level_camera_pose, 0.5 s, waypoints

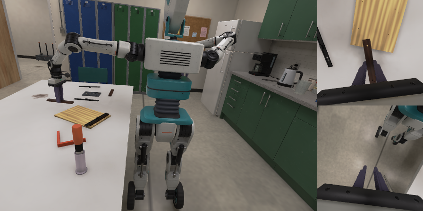R 257 325 1401, 0 100 0, -95 0 -31, 27. L -661 505 1096, -1 100 0, -4 0 -100, 26. Base. Camera 578, 4 40 92, 99 -11 0
R564581600500600500405500469027 L335626524499600500496500400026 B500500500

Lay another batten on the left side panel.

L350626519500600500552500415016
